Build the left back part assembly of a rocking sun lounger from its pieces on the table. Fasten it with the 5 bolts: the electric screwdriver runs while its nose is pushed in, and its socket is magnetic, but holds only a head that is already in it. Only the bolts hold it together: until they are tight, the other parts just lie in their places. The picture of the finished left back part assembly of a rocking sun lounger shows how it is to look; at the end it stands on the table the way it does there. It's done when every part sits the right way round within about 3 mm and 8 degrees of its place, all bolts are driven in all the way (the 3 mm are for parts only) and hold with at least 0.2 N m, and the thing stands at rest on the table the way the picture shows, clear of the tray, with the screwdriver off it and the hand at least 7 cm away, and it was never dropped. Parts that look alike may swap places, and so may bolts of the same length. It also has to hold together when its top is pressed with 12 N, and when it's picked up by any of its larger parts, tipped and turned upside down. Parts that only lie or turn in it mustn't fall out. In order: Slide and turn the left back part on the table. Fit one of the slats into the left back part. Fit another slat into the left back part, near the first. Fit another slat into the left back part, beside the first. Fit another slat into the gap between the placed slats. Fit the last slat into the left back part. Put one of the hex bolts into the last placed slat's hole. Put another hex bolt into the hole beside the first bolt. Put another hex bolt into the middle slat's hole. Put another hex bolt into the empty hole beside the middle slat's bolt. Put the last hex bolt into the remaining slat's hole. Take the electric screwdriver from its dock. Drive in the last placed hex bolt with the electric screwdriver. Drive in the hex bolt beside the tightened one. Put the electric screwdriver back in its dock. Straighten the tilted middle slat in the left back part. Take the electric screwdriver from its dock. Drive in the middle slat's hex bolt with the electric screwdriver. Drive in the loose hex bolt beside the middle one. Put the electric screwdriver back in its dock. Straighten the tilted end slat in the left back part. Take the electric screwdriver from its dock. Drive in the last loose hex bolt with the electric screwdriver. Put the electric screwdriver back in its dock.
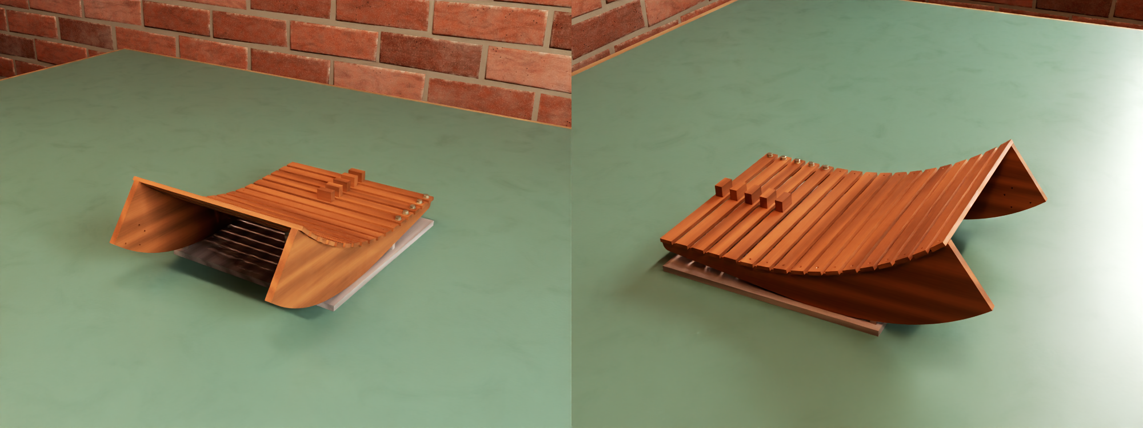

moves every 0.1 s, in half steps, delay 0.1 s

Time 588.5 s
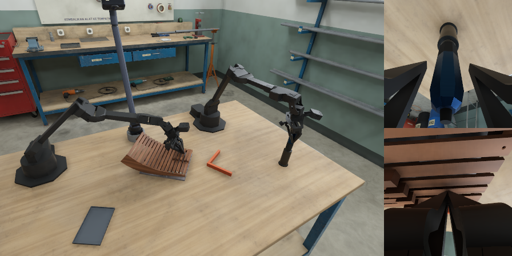C533 R493679463555583491523496597000 L622650461523597499510499600043

L506490501498498498460
L506490501498498498466
hold
L506488502
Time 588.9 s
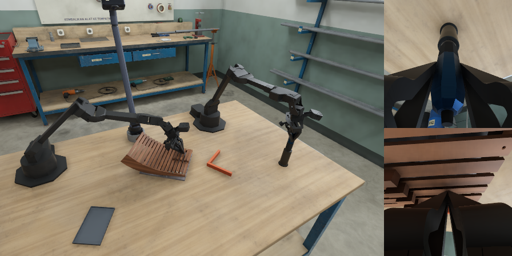C533 R493679463555583490523496597000 L622650461523597499510499600028

R496504498500500502500
R498498498
R498496498
R498496498500500500500
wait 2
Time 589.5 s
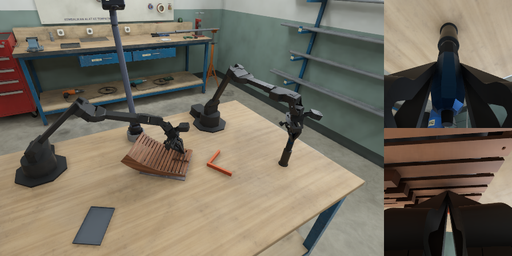C533 R493679463555583490523496597000 L622650461523597499510499600028

hold
hold
hold
hold
